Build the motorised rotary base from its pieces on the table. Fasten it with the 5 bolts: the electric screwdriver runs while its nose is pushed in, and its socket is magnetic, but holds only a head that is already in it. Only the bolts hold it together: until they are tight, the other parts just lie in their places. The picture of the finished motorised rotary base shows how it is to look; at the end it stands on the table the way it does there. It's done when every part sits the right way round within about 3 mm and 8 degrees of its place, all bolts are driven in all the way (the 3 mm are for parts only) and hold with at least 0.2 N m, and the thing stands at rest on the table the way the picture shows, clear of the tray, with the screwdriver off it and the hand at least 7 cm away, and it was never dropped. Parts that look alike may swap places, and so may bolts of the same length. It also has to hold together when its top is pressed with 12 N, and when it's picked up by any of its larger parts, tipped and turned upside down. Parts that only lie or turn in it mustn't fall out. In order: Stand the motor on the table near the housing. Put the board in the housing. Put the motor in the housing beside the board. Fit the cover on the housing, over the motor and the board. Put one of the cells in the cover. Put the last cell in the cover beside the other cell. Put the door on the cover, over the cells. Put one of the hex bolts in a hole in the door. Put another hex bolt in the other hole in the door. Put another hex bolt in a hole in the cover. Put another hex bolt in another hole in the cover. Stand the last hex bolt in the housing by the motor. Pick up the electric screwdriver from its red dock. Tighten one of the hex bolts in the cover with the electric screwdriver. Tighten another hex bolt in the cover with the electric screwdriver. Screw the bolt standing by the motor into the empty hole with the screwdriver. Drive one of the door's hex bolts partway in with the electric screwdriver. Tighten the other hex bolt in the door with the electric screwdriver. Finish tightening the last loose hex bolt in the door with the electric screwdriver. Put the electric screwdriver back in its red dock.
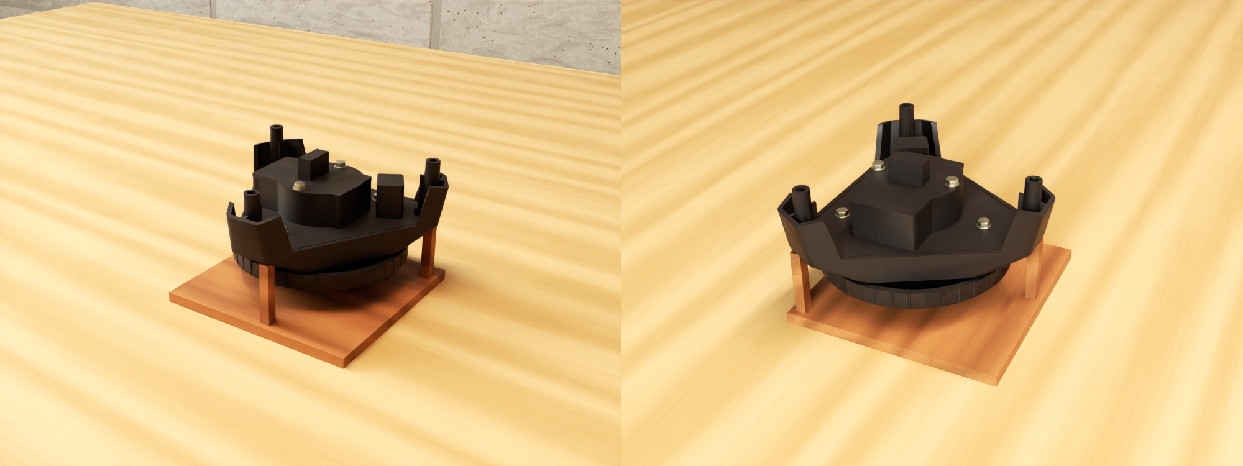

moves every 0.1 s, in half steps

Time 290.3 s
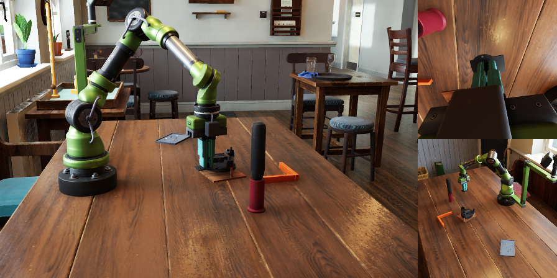C515 R500593539499600499409499458007e452504590

R537500595
R534500597
R528502599
R520504601e479512549
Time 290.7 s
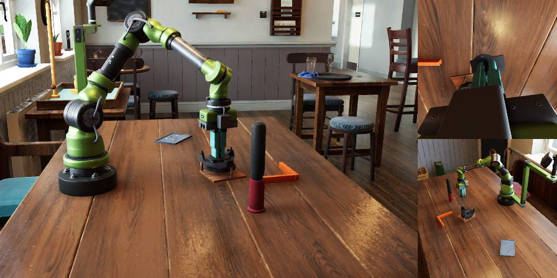C515 R508593560500600499409499458007e449505600

R514504600
R510504601
R502506602
R497510598
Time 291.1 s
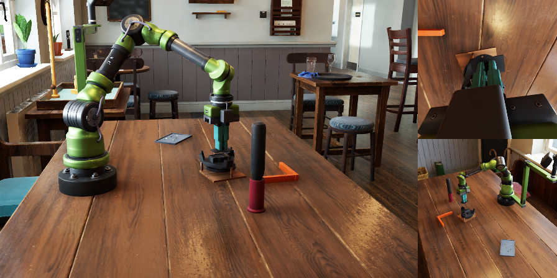C515 R510594583500600499409500458007e443508610

R496512586
R496514571e482502516
R497512545
R497510522e496494495
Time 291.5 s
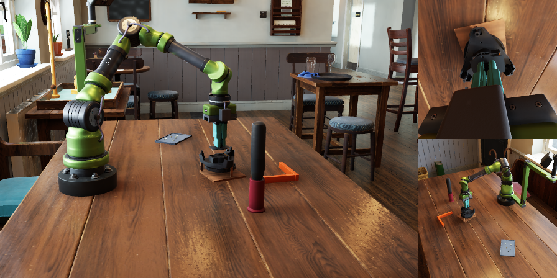C515 R509597598500600499409500458007e439509615

hold
hold
hold
R500500500
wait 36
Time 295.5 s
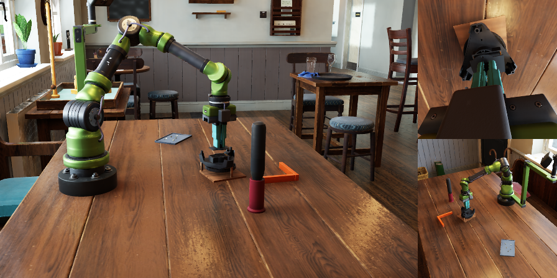C515 R508598599500600500409500458007e439508614

R500506500
R500514500499500498500e505500496
R500522500
R500526500e511500494
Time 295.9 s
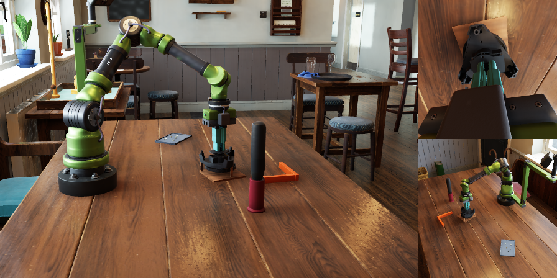C515 R508601599501600499409500458007e440509614

R500522500
R500512500
hold
R501502502
